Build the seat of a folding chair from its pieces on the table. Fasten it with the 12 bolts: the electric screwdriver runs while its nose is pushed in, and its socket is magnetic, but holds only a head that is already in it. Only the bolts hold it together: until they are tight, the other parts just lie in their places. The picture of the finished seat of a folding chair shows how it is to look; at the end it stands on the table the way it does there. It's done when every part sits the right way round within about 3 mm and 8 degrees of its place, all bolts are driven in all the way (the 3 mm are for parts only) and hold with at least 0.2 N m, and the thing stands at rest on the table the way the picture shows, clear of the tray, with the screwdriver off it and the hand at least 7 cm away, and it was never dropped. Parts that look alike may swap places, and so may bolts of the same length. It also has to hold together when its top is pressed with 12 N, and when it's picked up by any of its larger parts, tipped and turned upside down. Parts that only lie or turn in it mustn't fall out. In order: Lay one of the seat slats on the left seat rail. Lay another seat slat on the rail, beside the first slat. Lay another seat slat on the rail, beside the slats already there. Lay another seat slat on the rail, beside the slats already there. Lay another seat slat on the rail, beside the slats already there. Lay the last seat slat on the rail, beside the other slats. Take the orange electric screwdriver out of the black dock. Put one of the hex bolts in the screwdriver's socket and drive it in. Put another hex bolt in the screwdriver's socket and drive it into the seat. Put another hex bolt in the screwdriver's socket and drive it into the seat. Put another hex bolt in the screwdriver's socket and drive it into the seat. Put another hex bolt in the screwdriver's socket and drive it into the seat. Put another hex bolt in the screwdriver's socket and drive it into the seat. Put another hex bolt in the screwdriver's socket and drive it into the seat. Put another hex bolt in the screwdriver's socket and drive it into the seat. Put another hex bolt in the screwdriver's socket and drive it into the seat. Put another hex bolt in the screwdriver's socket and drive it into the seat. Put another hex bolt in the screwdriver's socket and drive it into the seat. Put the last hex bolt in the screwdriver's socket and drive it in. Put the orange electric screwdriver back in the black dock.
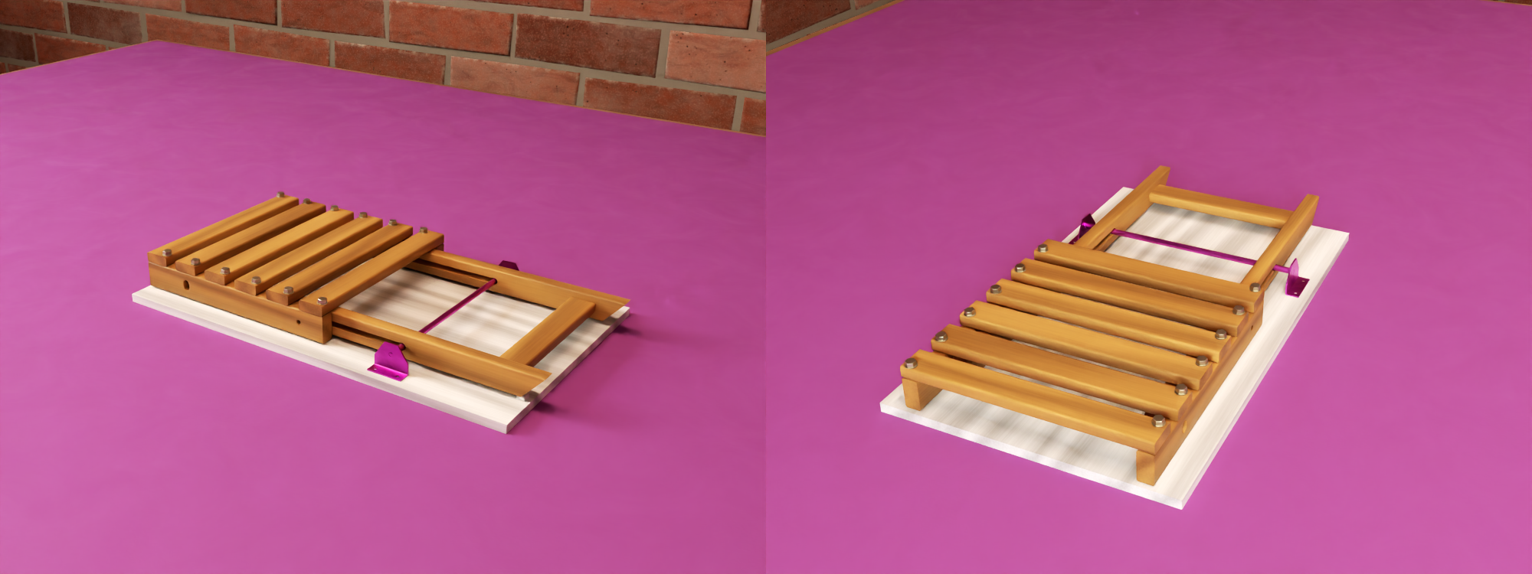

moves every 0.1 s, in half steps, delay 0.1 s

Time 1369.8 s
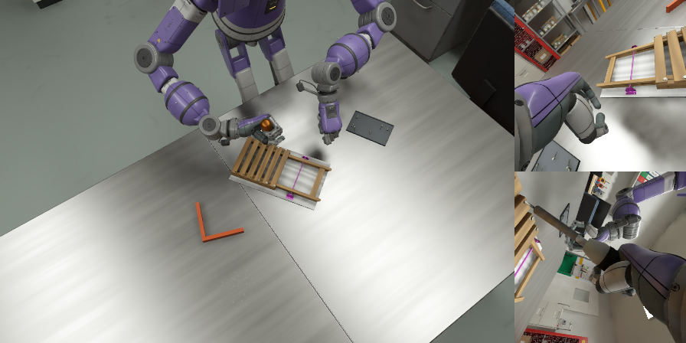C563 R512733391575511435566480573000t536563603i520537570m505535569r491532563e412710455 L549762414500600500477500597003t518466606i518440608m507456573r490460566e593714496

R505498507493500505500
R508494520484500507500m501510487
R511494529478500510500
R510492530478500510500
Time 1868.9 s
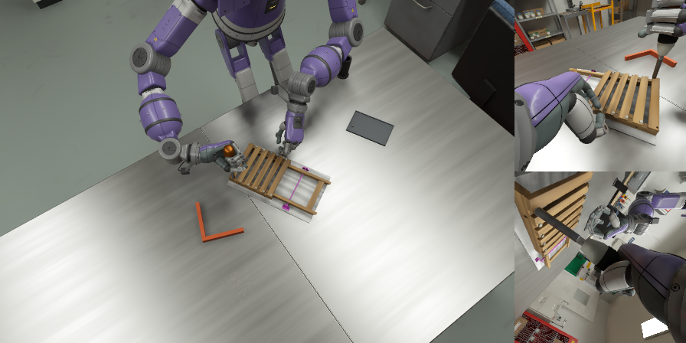C563 R484734368575503434566505575000t536565602i520537570m506535570r491532563e412705447 L511763405458590491477500597003t517466606i518439608m506456574r490459566e569725494

Rm499510487
R500508500r498512490
hold
hold
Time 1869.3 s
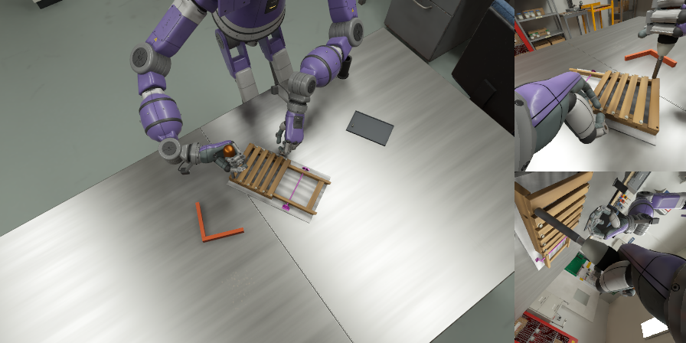C563 R484734368575503434566505575000t536565602i520537570m505535570r491532564e412705447 L511762405458590491477500597003t517466606i518439608m506456574r490459566e569725494

hold
hold
Rm500510486
hold
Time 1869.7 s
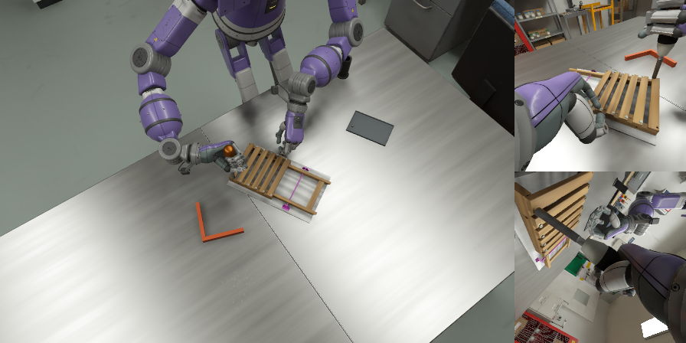C563 R484735368575503434566505575000t536565602i520537570m505535570r490532564e412705447 L511763405458590491477500597003t517466606i518439608m506456574r490459566e569725494

hold
Rt497505497
R500508500m501510486r499512490
hold
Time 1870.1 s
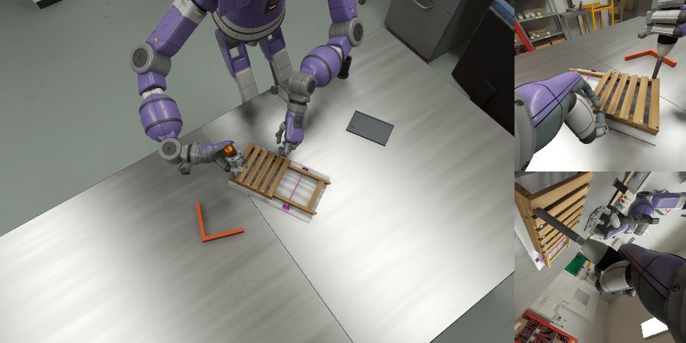C563 R484735368575503434566505575000t535565602i520537570m505535570r491532564e413705447 L511762405458590491477500597003t517466606i518439608m506456574r490459566e569725494

hold
hold
hold
Rt498505497r500512489
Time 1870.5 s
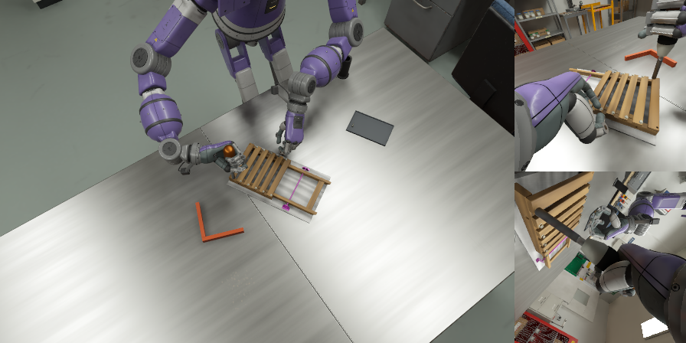C563 R484735368575503434566505575000t535565602i520537570m506535570r491532564e413705447 L511763405458590491477500597003t517466606i518439608m506456574r490459566e569725494

hold
hold
R500508500498502498500
hold
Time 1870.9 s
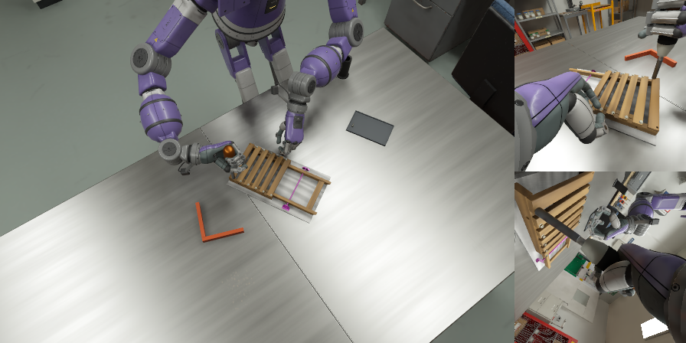C563 R484735368575503434566505575000t535565602i520537570m506535570r491532564e413705447 L511762405458590491477500597003t517466606i518439608m506456574r490459566e569725494

hold
R500506500m500510487
Re500500498
Rt499505498r499512490
